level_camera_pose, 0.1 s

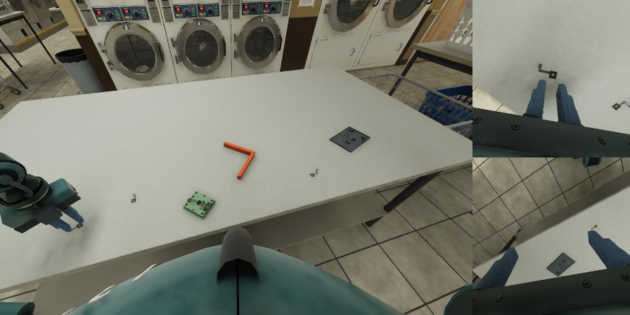R 456 145 256, 0 100 0, -100 0 1, 110. L -427 453 201, 0 100 0, 67 0 74, 18. Base. Head 0 46. Camera 490, 0 72 69, 100 0 0
R614536314500600500400500501110 L393613300500600500567500574018 B500500500 E500500

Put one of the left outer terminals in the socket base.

L393616300
